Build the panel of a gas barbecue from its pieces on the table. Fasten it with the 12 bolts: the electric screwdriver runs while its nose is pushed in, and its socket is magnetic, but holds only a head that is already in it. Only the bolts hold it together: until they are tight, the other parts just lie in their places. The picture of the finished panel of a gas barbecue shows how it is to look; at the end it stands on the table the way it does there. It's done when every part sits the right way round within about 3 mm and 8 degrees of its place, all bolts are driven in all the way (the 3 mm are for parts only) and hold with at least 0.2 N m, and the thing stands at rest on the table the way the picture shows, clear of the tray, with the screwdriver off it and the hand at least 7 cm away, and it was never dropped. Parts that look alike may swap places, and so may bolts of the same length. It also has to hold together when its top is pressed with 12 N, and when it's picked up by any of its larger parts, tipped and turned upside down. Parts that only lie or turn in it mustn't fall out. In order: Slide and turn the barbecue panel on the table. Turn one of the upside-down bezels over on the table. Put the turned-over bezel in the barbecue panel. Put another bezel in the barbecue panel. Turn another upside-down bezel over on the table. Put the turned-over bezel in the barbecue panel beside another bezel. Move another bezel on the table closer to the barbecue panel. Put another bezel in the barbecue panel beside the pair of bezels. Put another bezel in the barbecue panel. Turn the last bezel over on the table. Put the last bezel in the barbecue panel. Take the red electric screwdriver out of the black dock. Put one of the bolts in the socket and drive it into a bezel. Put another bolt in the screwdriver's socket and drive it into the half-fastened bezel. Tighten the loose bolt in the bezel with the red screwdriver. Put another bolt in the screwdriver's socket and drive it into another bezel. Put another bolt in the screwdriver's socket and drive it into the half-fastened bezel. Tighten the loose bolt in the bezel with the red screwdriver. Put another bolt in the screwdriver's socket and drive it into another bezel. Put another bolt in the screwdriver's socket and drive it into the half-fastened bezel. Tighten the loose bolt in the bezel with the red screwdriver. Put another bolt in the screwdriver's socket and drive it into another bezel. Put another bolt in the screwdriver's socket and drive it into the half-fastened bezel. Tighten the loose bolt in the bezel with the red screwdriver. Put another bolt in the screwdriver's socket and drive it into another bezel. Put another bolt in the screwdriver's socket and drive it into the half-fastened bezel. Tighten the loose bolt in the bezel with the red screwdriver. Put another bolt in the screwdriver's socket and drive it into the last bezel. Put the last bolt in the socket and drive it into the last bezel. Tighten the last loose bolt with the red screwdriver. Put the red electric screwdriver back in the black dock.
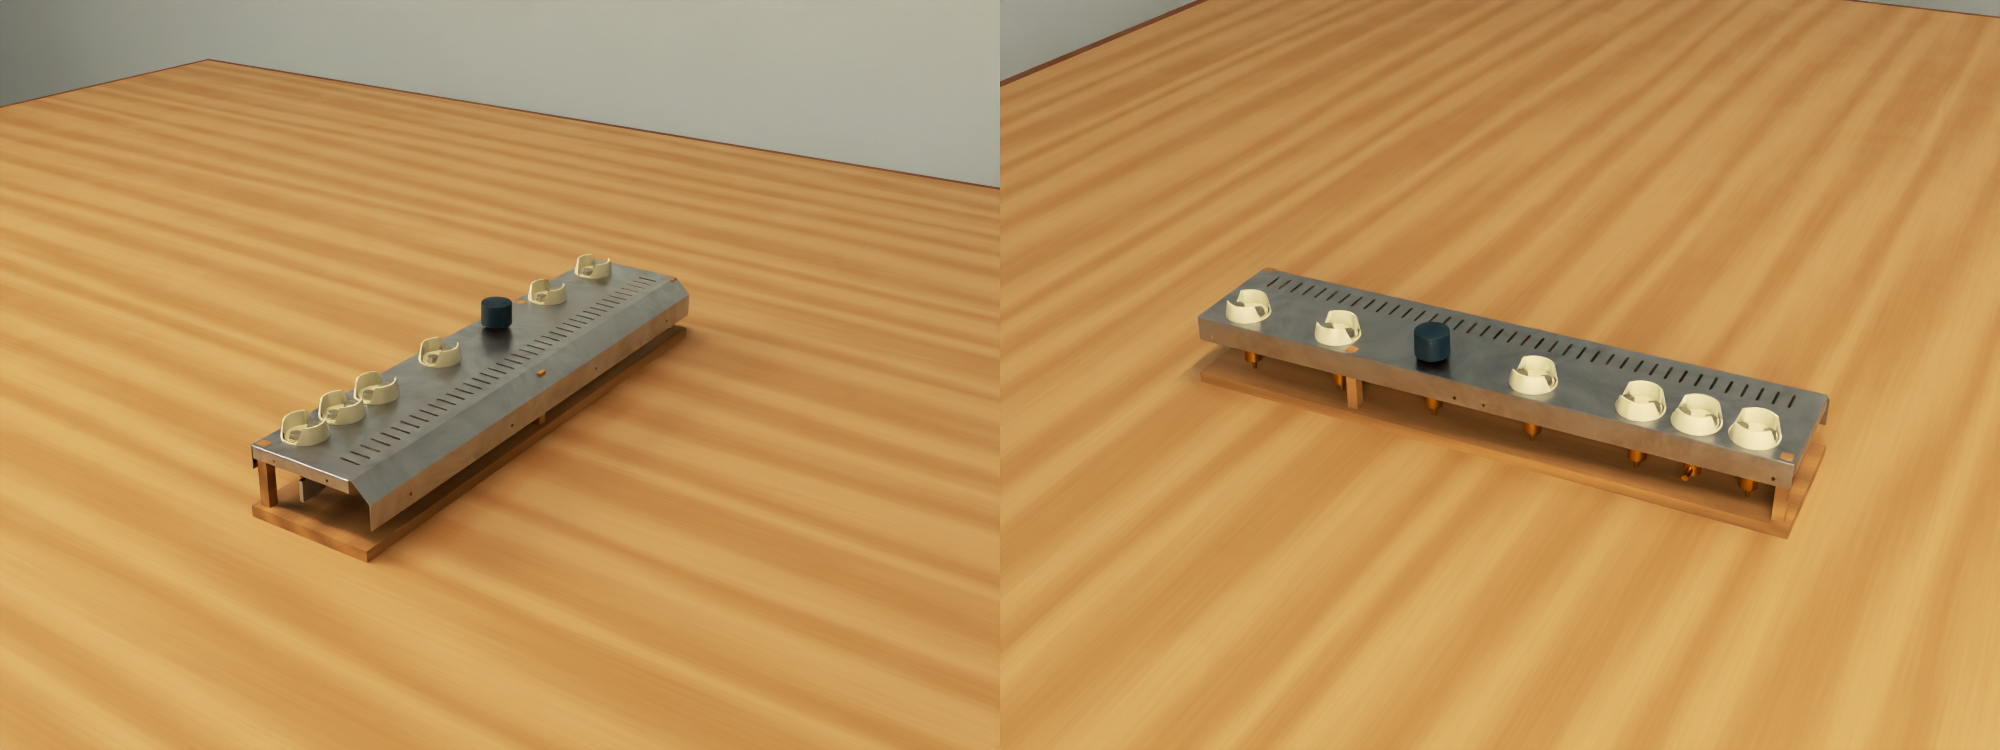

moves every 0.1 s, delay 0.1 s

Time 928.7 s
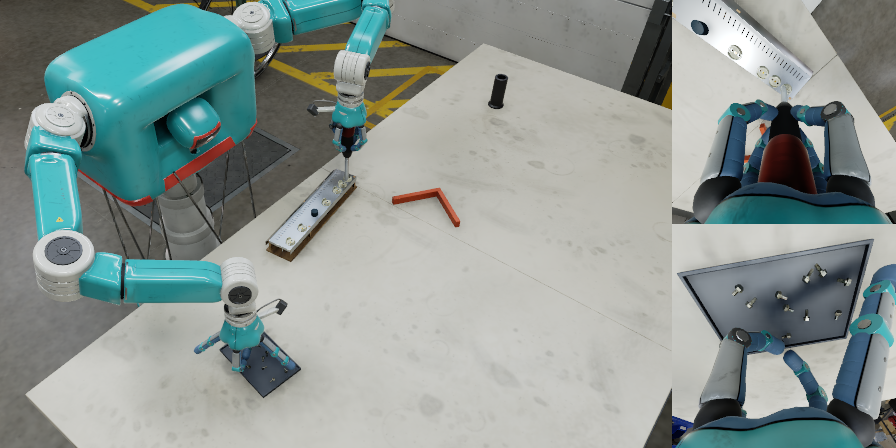C544 R459767425497599487482487403004t500491612i596500609m500509611r404500609e390696426 L511734560497600500422498562022t500519620i518500620m500483619r482500620e527671630

Li473502482m503524485r526502484
Li473502482m503524485r526502484
Li473502482m503524485r526502484
Li473502482m503524485r526502484
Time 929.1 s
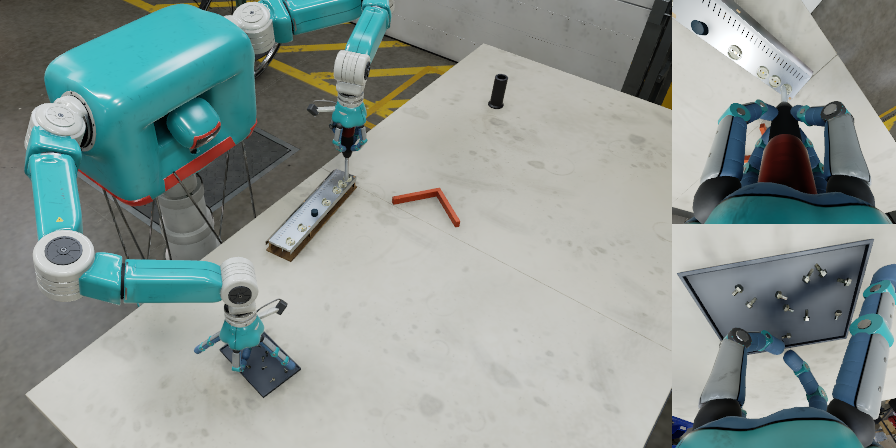C544 R459767425497599487482487403004t500491612i596500609m500509611r404500609e390696426 L511734560497600500422498562022t500519620i518500620m500483619r482500620e527671630

Li473502482m503524485r526502484
Li473502482m503524485r526502484
Li473502482m503524485r526502484
Li473502482m503524485r526502484
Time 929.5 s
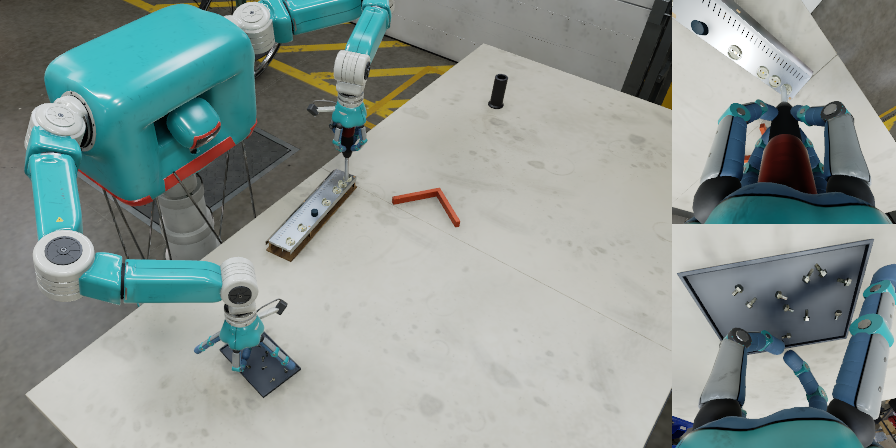C544 R459767425497599487482487403004t500491612i596500609m500509611r404500609e390696426 L511734560497600500422498562022t500519620i518500620m500483619r482500620e527671630

Li473502481m503524485r526502483
Li473502481m503524485r526502483
Li473502482m503524485r526502484
Li473502482m503524485r526502484
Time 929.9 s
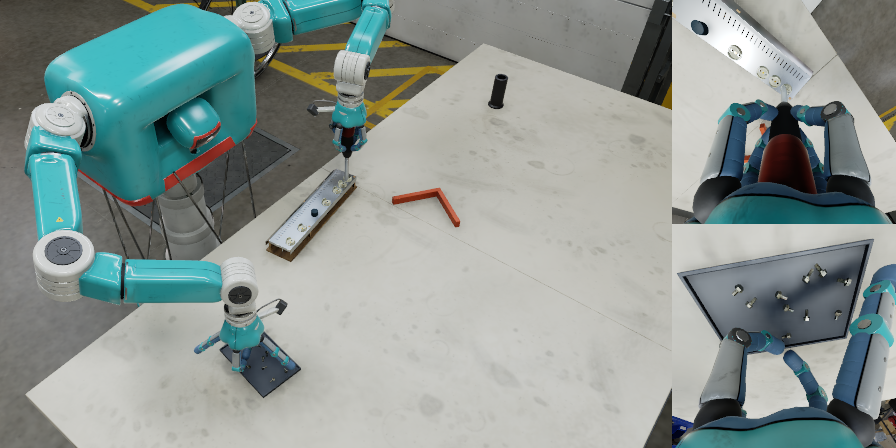C544 R459767425497599487482487403004t500491612i596500609m500509611r404500609e390696426 L511734560497600500422498562022t500519620i518500620m500483619r482500620e527671630

Li473502482m503524485r526502484
Li473502481m503524485r526502483
Li473502481m503524485r526502483
Li473502482m503524485r526502484
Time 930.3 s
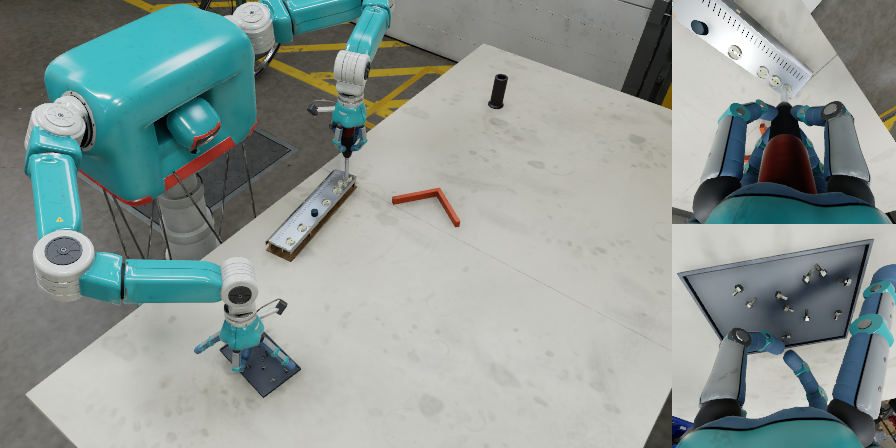C544 R459767425497599487482487403004t500491612i596500609m500509611r404500609e390696426 L511734560497600500422498562022t500519620i518500620m500483619r482500620e527671630

Li473502482m503524485r526502484
Li473502482m503524485r526502484
Li473502481m503524485r526502483
Li473502481m503524485r526502483
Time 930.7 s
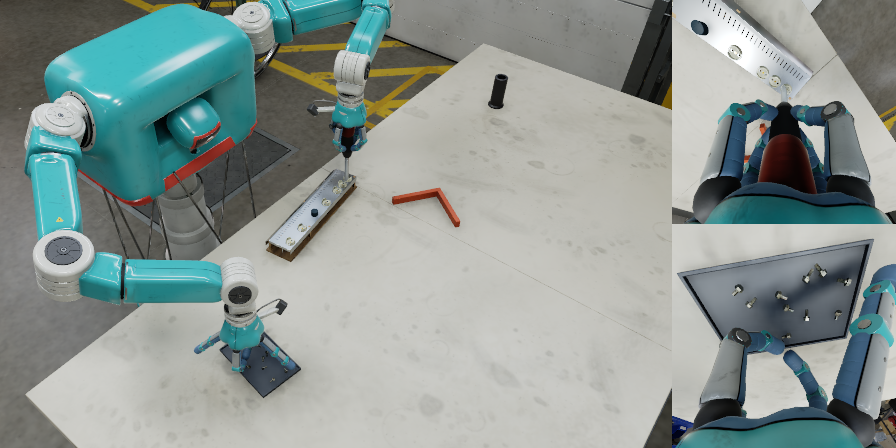C544 R459767425497599487482487403004t500491612i596500609m500509611r404500609e390696426 L511734560497600500422498562022t500519620i518500620m500483619r482500620e527671630

Li473502482m503524485r526502484
Li473502482m503524485r526502484
Li473502481m503524485r526502484
Li473502481m503524485r526502484
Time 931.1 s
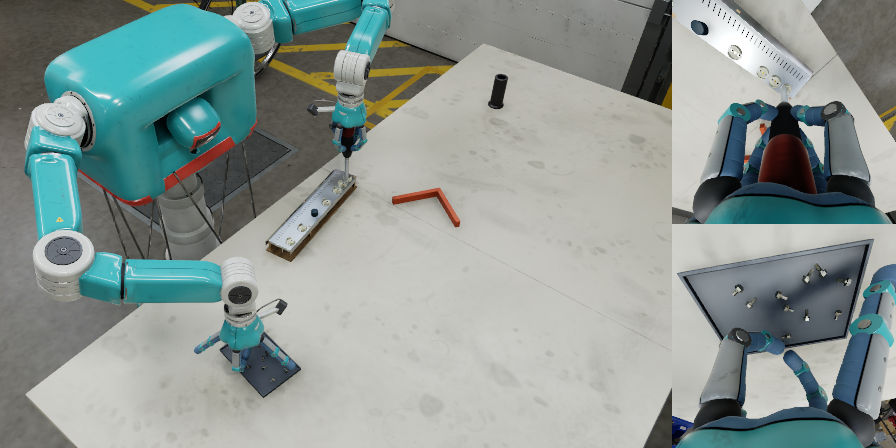C544 R459767425497599487482487403004t500491612i596500609m500509611r404500609e390696426 L511734560497600500422498562022t500519620i518500620m500483619r482500620e527671630

Li473502481m503524485r526502483
Li473502482m503524485r526502484
Li473502481m503524485r526502484
Li473502481m503524485r526502484
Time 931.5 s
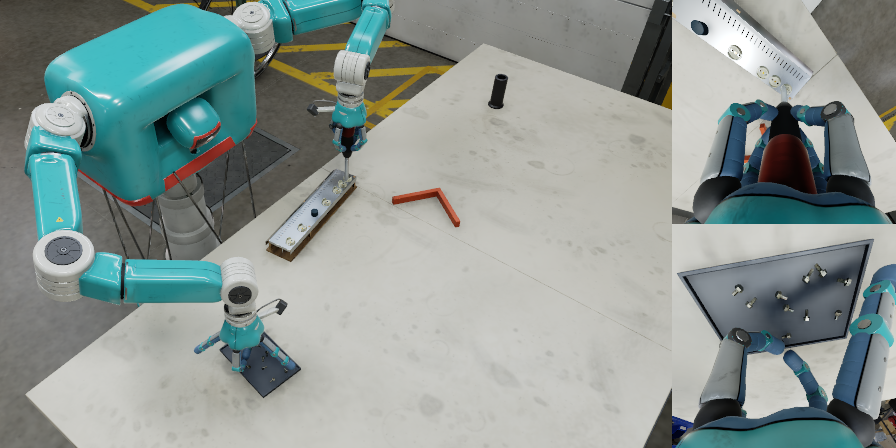C544 R459767425497599487482487403004t500491612i596500609m500509611r404500609e390696426 L511734560497600500422498562022t500519620i518500620m500483619r482500620e527671630

Li473502481m503524485r526502484
Li473502481m503524485r526502484
Li473502481m503524485r526502484
Li473502481m503524485r526502484
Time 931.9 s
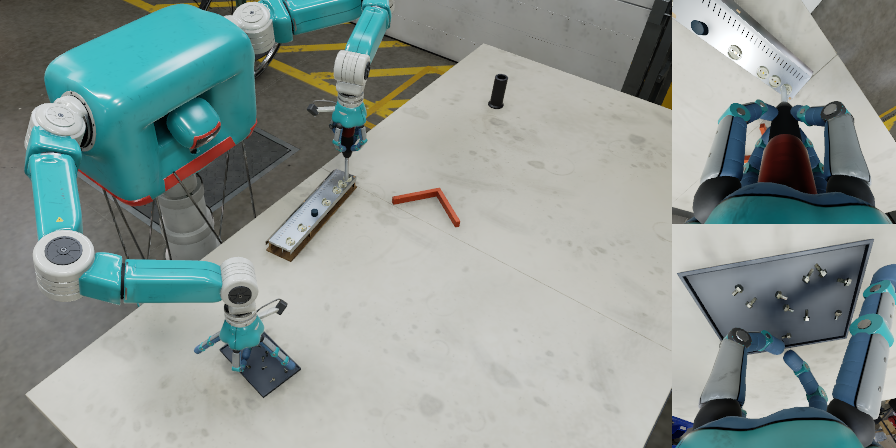C544 R459767425497599487482487403004t500491612i596500609m500509611r404500609e390696426 L511734560497600500422498562022t500519620i518500620m500483619r482500620e527671630

Li473502481m503524485r526502484
Li473502481m503524485r526502484
Li473502481m503524485r526502484
Li473502481m503524485r526502484
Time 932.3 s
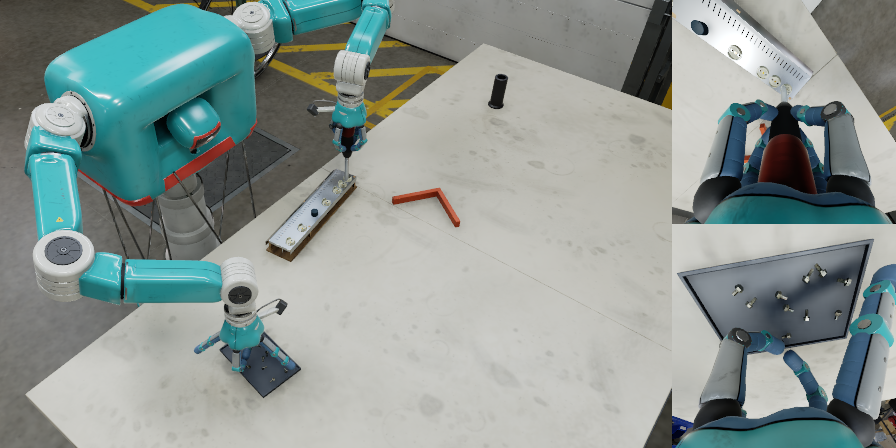C544 R459767425497599487482487403004t500491612i596500609m500509611r404500609e390696426 L511734560497600500422498562022t500519620i518500620m500483619r482500620e527671630

Li473502481m503524485r526502484
Li473502481m503524485r526502484
Li473502481m503524485r526502484
Li473502481m503524485r526502484
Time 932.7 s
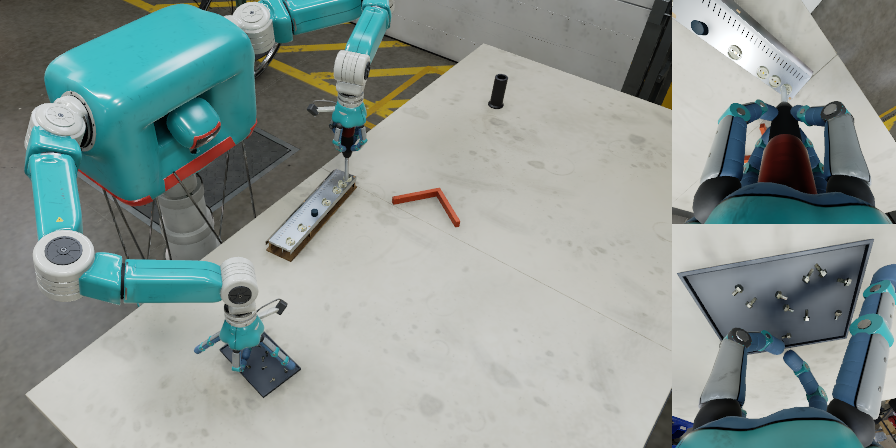C544 R459767425497599487482487403004t500491612i596500609m500509611r404500609e390696426 L511734560497600500422498562022t500519620i518500620m500483619r482500620e527671630

Li473502481m503524485r526502484
Li473502481m503524485r526502484
Li473502481m503524485r526502484
L500502501t500486493i480502488m502517491r519502490
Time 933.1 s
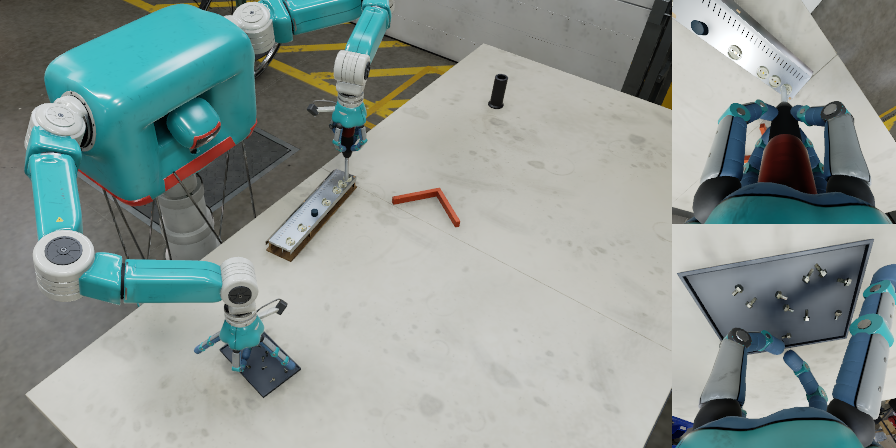C544 R459767425497599487482487403004t500491612i596500609m500509611r404500609e390696426 L511734560497600500422498562022t500519620i518500620m500483619r482500620e527671630

Lt500496498i493501497m501506498r506501498
Lt500499500i499500500m500501500r501500500
L499502501t500499500
Lt500501501i498500501m500501501
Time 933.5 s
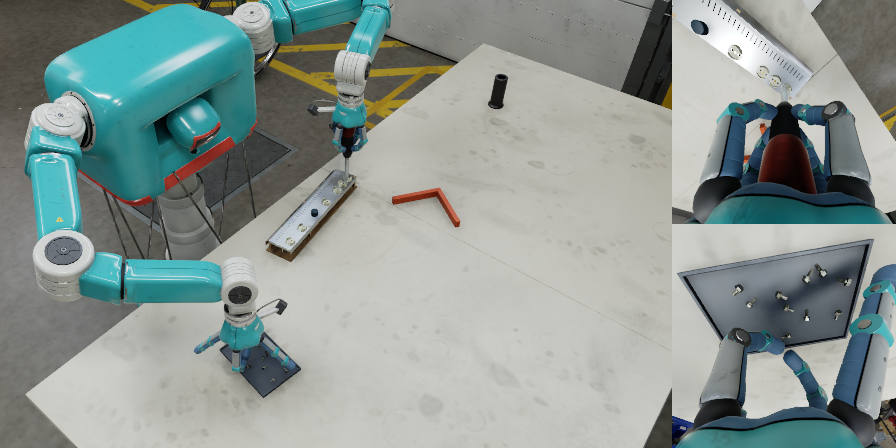C544 R459767425497599487482487403004t500491612i596500609m500509611r404500609e390696426 L511734560497600500422498562025t500520621i519500620m500482620r481500621e527671630

Lt500490496i484500493m500515493r517500492
Lt500481490i472500483m500527484r528500483
Lt500479487i470500479m500529480r530500480
Lt500480488i471500480m500528481
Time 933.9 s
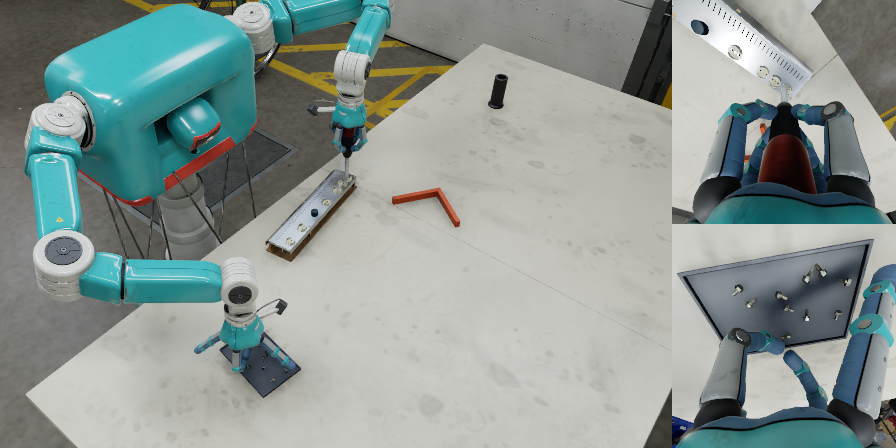C544 R459767425497599487482487403004t500491612i596500609m500509611r404500609e390696426 L511734560497600500422498562023t500519621i518500621m500483620r482500620e527671630

Lr529500481
hold
hold
hold
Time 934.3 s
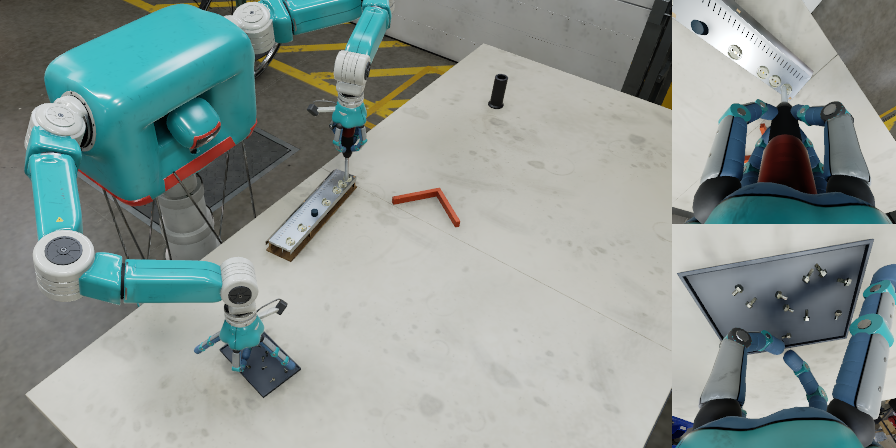C544 R459767425497599487482487403004t500491612i596500609m500509611r404500609e390696426 L511734560497600500422498562022t500519621i518500620m500483620r482500620e527671630

hold
Li471500480
hold
hold
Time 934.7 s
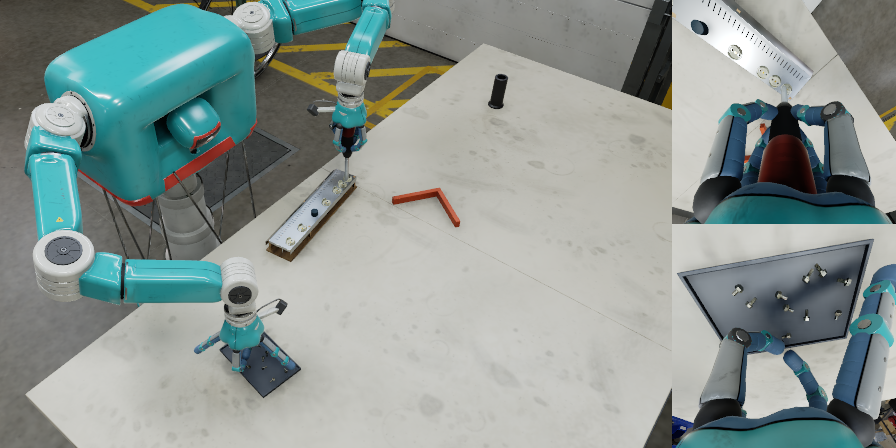C544 R459767425497599487482487403004t500491612i596500609m500509611r404500609e390696426 L511734560497600500422498562022t500519621i518500620m500483620r482500620e527671630

hold
hold
hold
hold
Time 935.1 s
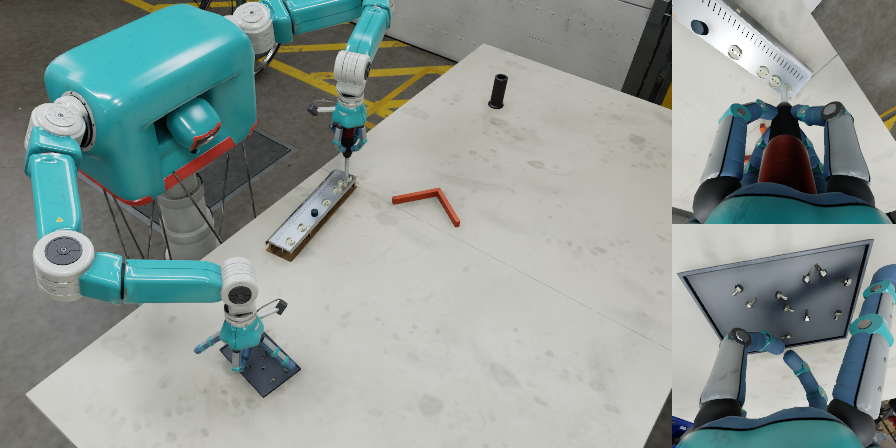C544 R459767425497599487482487403004t500491612i596500609m500509611r404500609e390696426 L511734560497600500422498562022t500519621i518500620m500483620r482500620e527671630

Lr529500482
hold
hold
hold
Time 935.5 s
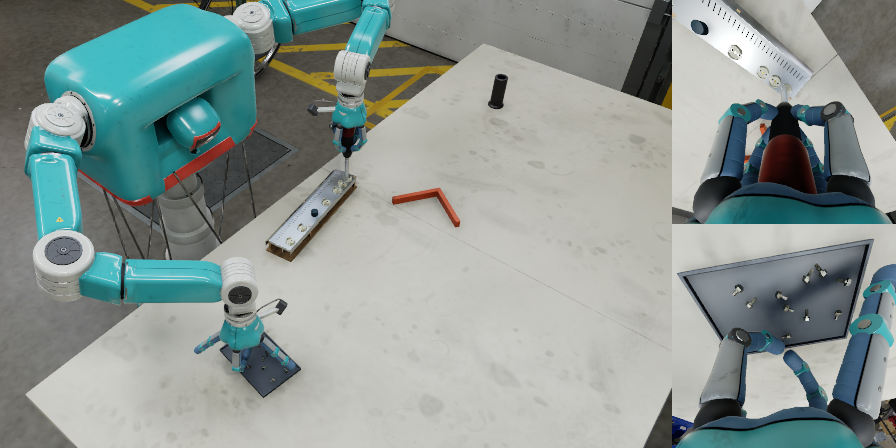C544 R459767425497599487482487403004t500491612i596500609m500509611r404500609e390696426 L511734560497600500422498562022t500519621i518500620m500483620r482500620e527671630

hold
hold
hold
hold
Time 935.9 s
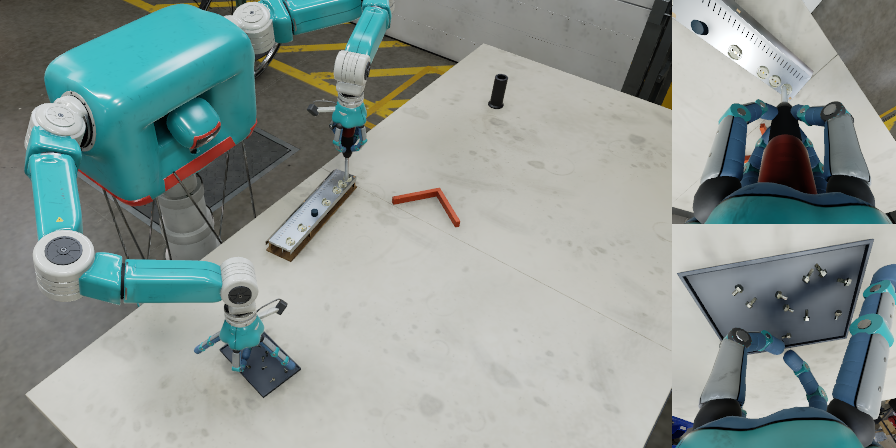C544 R459767425497599487482487403004t500491612i596500609m500509611r404500609e390696426 L511734560497600500422498562022t500519621i518500620m500483620r482500620e527671630

hold
hold
hold
hold
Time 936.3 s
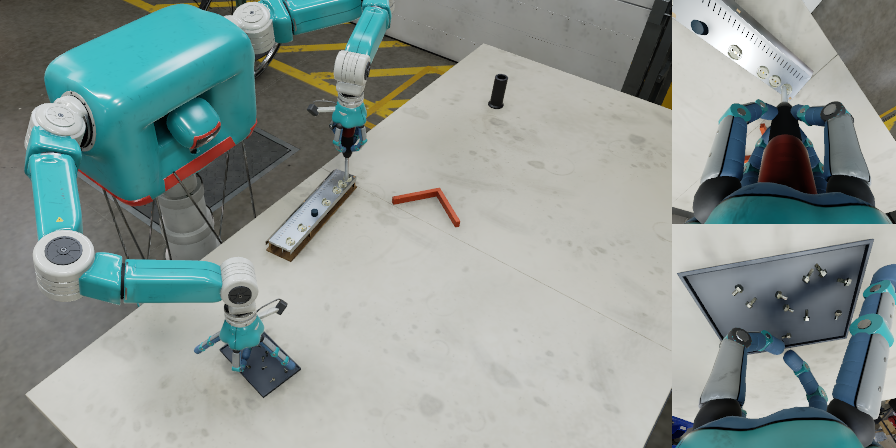C544 R459767425497599487482487403004t500491612i596500609m500509611r404500609e390696426 L511734560497600500422498562022t500519621i518500620m500483620r482500620e527671630

hold
hold
hold
hold
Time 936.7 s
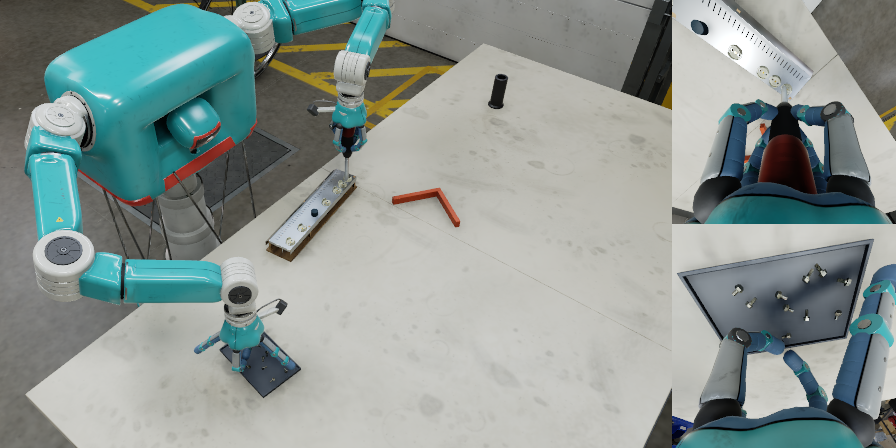C544 R459767425497599487482487403004t500491612i596500609m500509611r404500609e390696426 L511734560497600500422498562022t500519621i518500620m500483620r482500620e527671630

hold
hold
hold
hold
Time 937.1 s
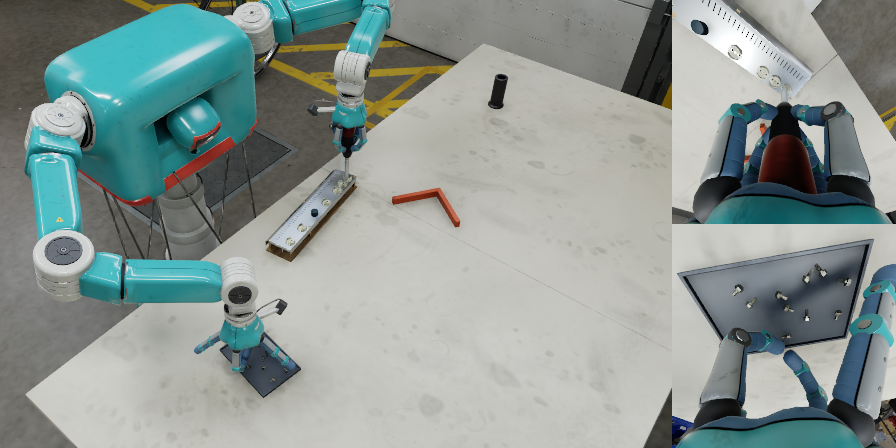C544 R459767425497599487482487403004t500491612i596500609m500509611r404500609e390696426 L511734560497600500422498562022t500519621i518500620m500483620r482500620e527671630

hold
hold
hold
hold
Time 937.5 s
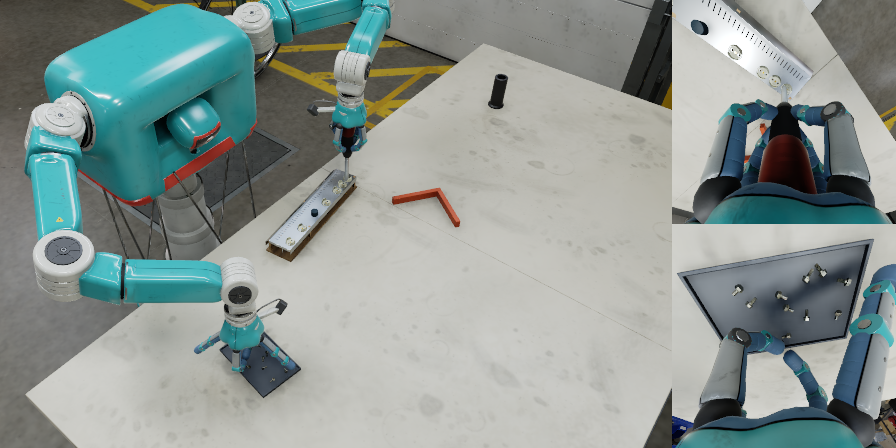C544 R459767425497599487482487403004t500491612i596500609m500509611r404500609e390696426 L511734560497600500422498562022t500519621i518500620m500483620r482500620e527671630

hold
hold
hold
Li470501479r528501482
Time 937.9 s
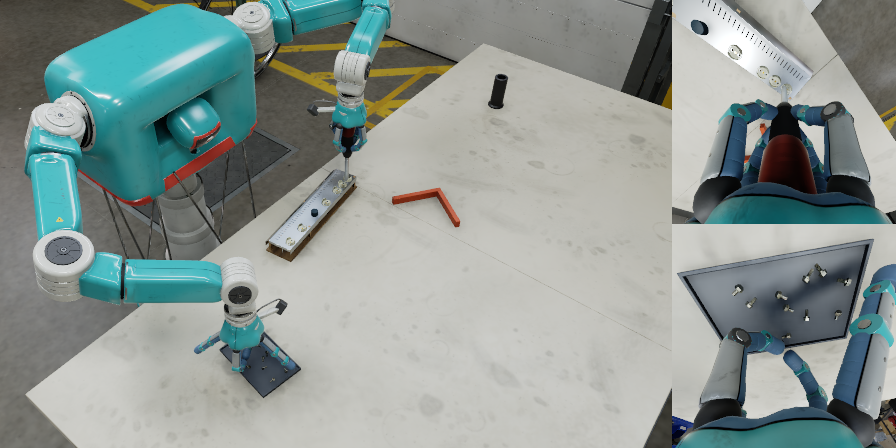C544 R459767425497599487482487403004t500491612i596500609m500509611r404500609e390696426 L511734560497600500422498562022t500519621i518500620m500483620r482500620e527671630

Lr528501482
Li470501479r528501482
Li470501479r528501482
Lt500480488i470501479r528501482
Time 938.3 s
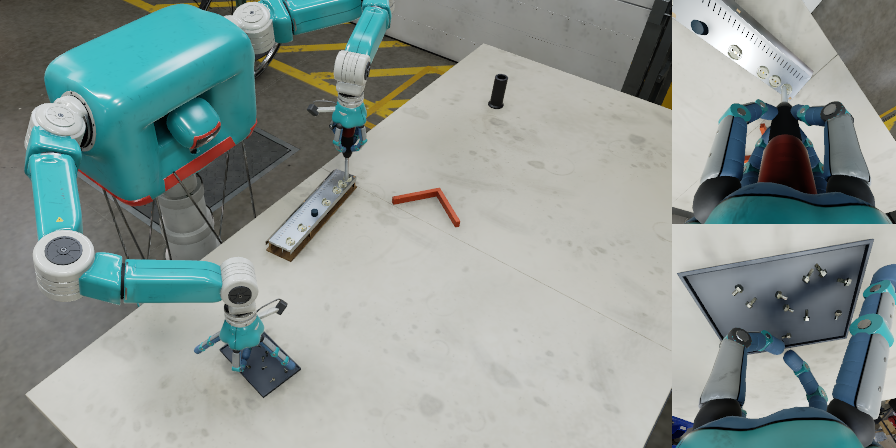C544 R459767425497599487482487403004t500491612i596500609m500509611r404500609e390696426 L511734560497600500422498562022t500519621i518500620m500483620r482500620e527671630

Li470501479r528501482
Li470501479r528501482
Li470501479r528501482
Li470501479r528501482
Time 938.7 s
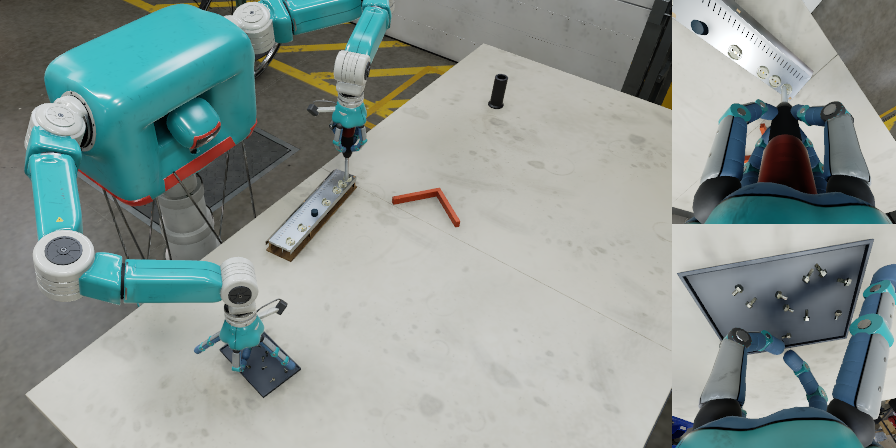C544 R459767425497599487482487403004t500491612i596500609m500509611r404500609e390696426 L511734560497600500422498562022t500519621i518500620m500483620r482500620e527671630

Li470501479r528501482
Li470501479r528501482
Li470501479r528501482
Li470501479r528501482
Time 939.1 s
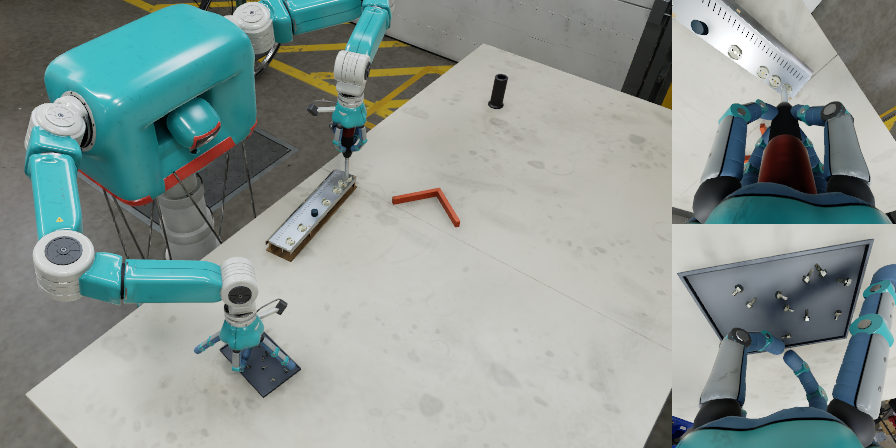C544 R459767425497599487482487403004t500491612i596500609m500509611r404500609e390696426 L511734560497600500422498562022t500519621i518500620m500483620r482500620e527671630

Li470501479m501528481r528501482
Li470501479m501528481r528501482
R500501500500504500500 Li470501479m501528481r528501482
R499506500500511500500 L500500501i470501479m501528481r528501483
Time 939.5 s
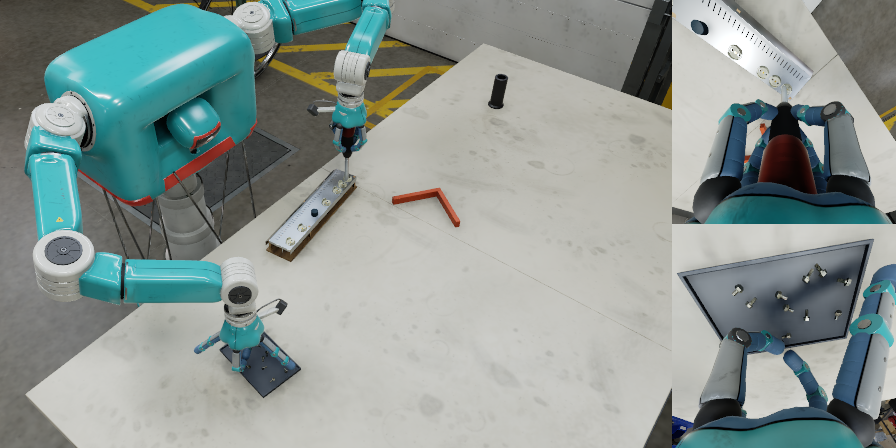C544 R459767425497599487481487403004t500491612i596500609m500509611r404500609e390696426 L511734560497600500422498562022t500519621i518500620m500483620r482500620e527671630

R498509501500513500500 L501499503499500502500i470501479m501528481r528501483
R499509500 L503498505497500503500i470501479m501528481r528501483
R499507500499502500500 L505499507495500505500i470501479m501528481r528501482
R499504500 L507499508494500508500i470501479m501528481r528501482
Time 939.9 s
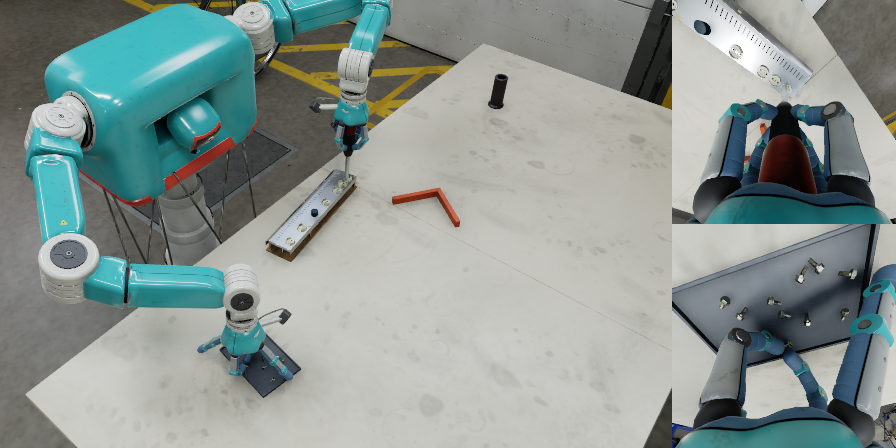C544 R458772425495599487469486406004t500491612i596500609m500509611r404500609e391699426 L512733561494600497422497563022t500519621i518500620m500483620r482500621e527670632

R499503500500500500500 L509501510493500510500i470501479m501528481r528501482
R501503499 L510502510491500511500i470501479m501528481r528501482
R503502498t500498501 L510503510491500510500i470501479m501528481r528501482
R504502497 L510504510492500510500i470501479m501528481r528501482
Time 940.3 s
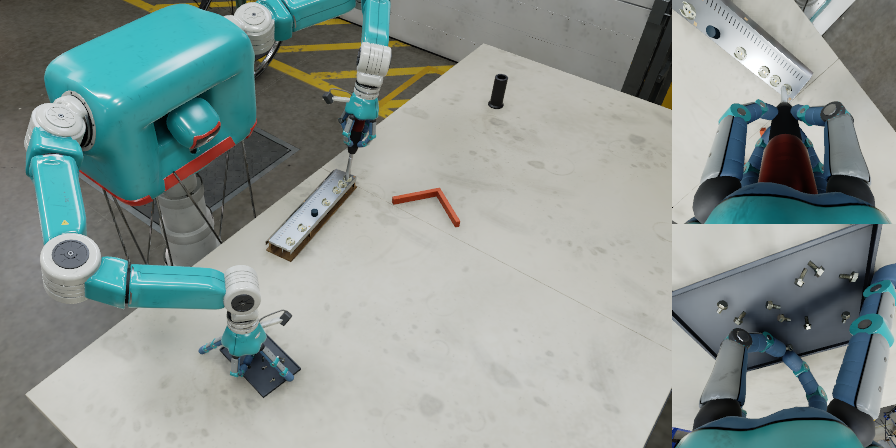C544 R459772425495599487468486406001t500493610i596500609m500508610r404500609e392699427 L516734564480597485423494563022t500519621i518500620m500483620r482500621e522670642

R504501498500497500500t500497503m500502502 L509504509493500510500i470501479m501528481r528501482
R502501499500491500500 L507504507494500508500i470501479m501528481r528501483
R501501500501486500500t500496504 L505503505496500505500i470501479m501528481r528501483
R501502501502485500500m500502502 L502501503498500503500i470501479m501528481r528501483
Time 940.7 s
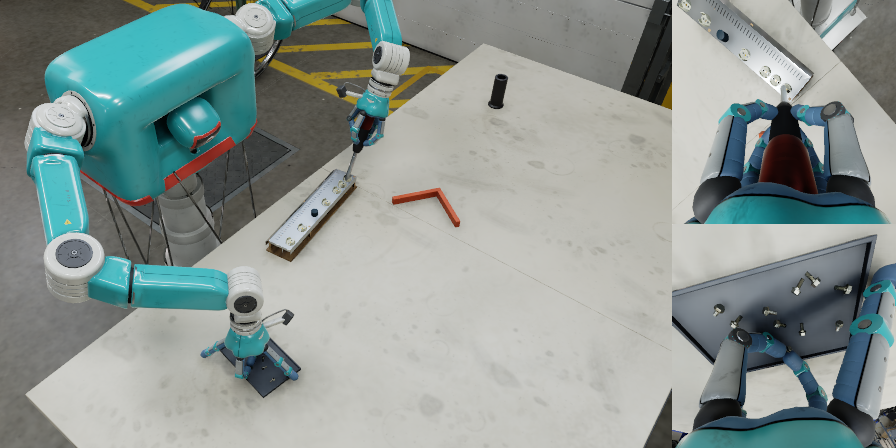C544 R461772424497599487476487404002t500493609i596500609m500508611r404500609e393700427 L519736568468591475423491564022t500519621i518500620m500483620r482500621e519670649

R501502501502485500500t500495504 Li470501479m501528481r528501482
R501502501503484500500t500495505i499500501 L499499501i470501479m501528481r528501482
R500502502504484500500t500495505i499500501 L499497500i470501479m501528481r528501482
R500502502505484500500t500495505 L500495501i470501479m501528481r528501482
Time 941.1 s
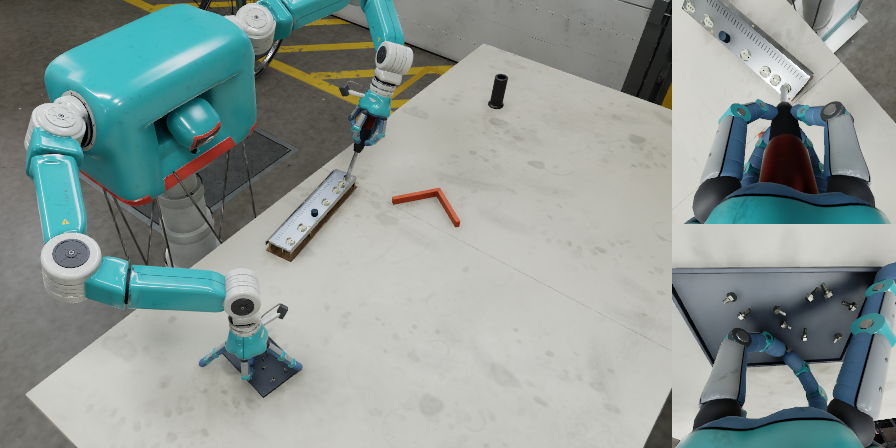C544 R461772424500600490498490400003t500492610i597500608m500508611r404500609e392699427 L520736568467590473423491564022t500519621i518500620m500483620r482500621e518670650

R500502502506484501500m500502501 L501490501500501500500i470501479m501528481r528501482
R500502502506484502500t500494504 L502484502i470501479m501528481r528501482
R501505502505487501500t500494504 L502480500i470501479m501528481r528501482
R500509503503493501500 L503478496499500501500i470501479m501528481r528501482
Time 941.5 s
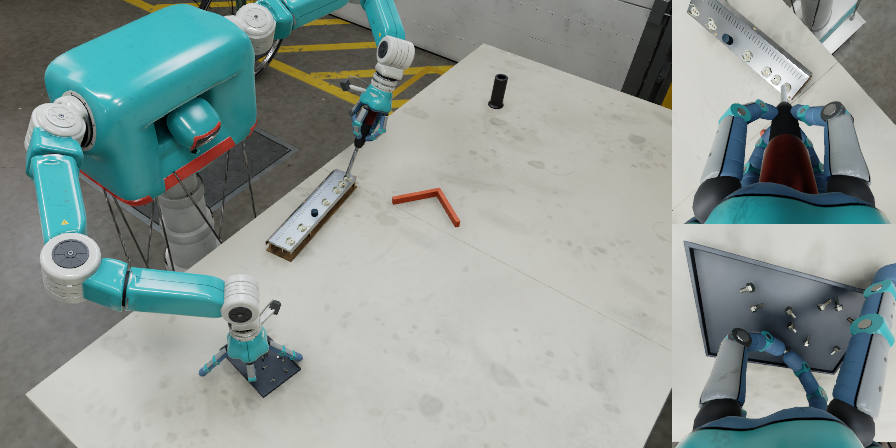C544 R462772425500600499521499402004t500492611i596500608m500509611r404500609e392699427 L520732569466590474424490564022t500519621i518500620m500483620r482500621e517669650

R500512503t500502502m500497501 L503478489498500503500i470501479m501528481r528501482
R500512503t500503502 L503481479497500504500i470501479m501528481r528501482e509499487
L502484470495500505500i470501479m501528481r528501482
R500511501t500498501m500500501 L501486464494500506500i470501478m501528481r528501482
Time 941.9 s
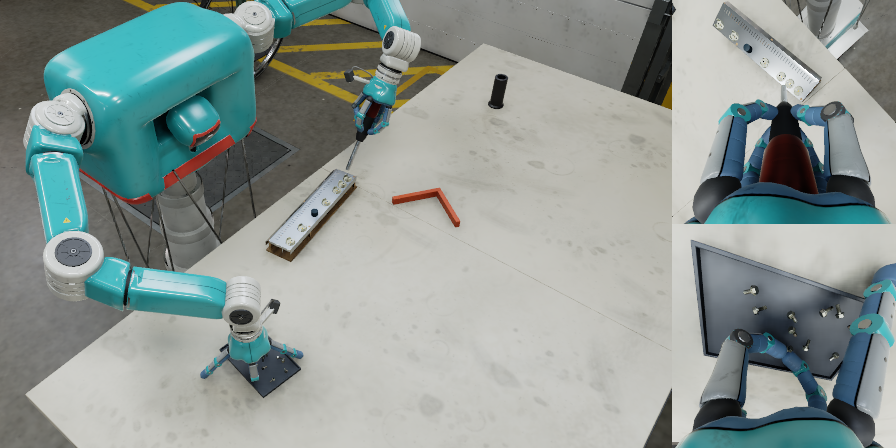C544 R462773425500600500524500403000t500494609i596500609m500506609r404500609e393699427 L521723562463588470424490565022t500519621i518500620m500483620r482500621e519668648

Rt500501499i498500502m500496497r503500502 L500488462494500508500i470501478m501528481r528501482
Rt500505497i495500504m500491494r505500504 L501489460494500508500i470501478m501528481r528501482
R501510502i493500506m500490494r505500504 L501491459494500507500i470501478m501528481r528501482
R501509502t500506498r505500504 L499492459493499507500i470501478m501528481r528501482
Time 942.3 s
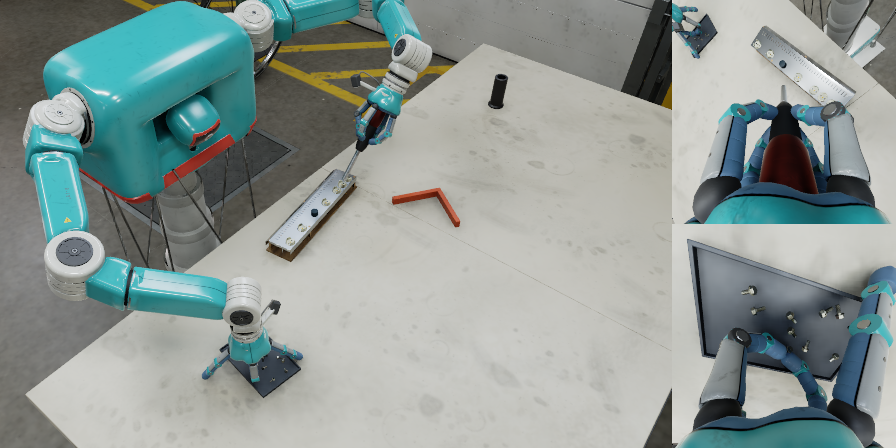C544 R463773425500600500524500403000t500494607i594500611m500506607r406500610e393699428 L521719546453580463426487566022t500519621i518500620m500483620r482500621e526673636

R501509502i495500504r505500504 L499494459493499507500i470501478m501528481r528501482e509511471
R501509503i493500505r505500504 L500496459493500508500i470501478m501528481r528501482
R501509503i493500505 L500497461494500507500i470501478m501528481r528501482
R501509502i495500504 L499498466494500506500i470501478m501528481r528501482
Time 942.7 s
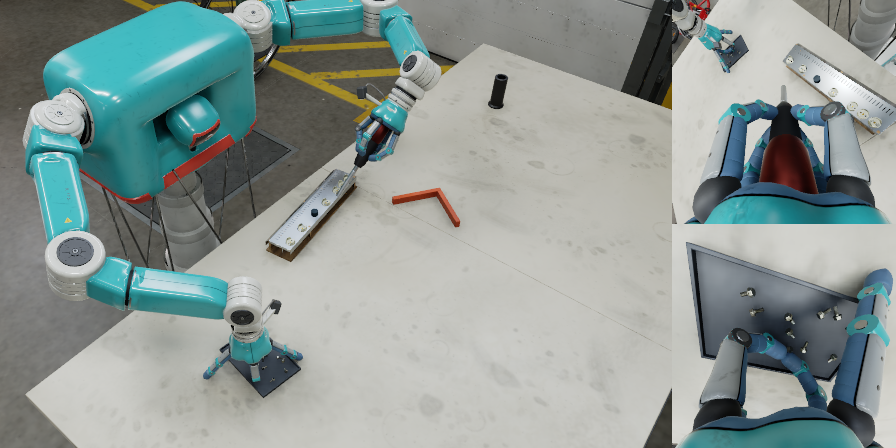C544 R463773425501600500524500403000t500494607i592500612m500506607r407500611e393699428 L520717527444570455427485567022t500519621i518500620m500483620r482500621e530679623

R501508502i495500504 L499499473495500505500i470501478m501528481r528501482
R500507502 L500500481497499503500i470501478m501528481r528501482
R501505501i493500505 L500499488498499501500i470501478m501528481r528501482
R501502501 L500498495499500501500i470501478m501528481r528501482
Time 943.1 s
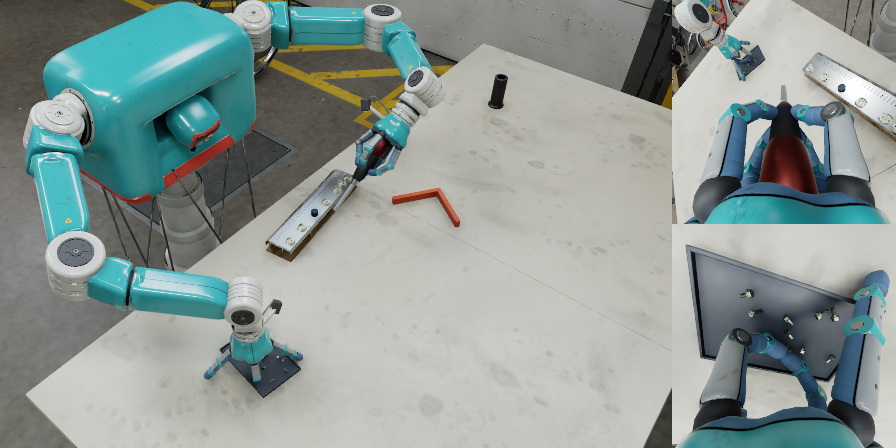C544 R463773425501600500524500403000t500494608i591500613m500506608r407500611e394699428 L520717517441563451428485568022t500519621i518500620m500483620r482500621e531684613

R500500501r505500504 Li470501478m501528481r528501482
R499497501t500506496r505500504 Li470501478m501528481r528501482
R499494501r505500504 Li470501478m501528481r528501482
R499489501m500490492r505500504 Li470501478m501528481r528501482
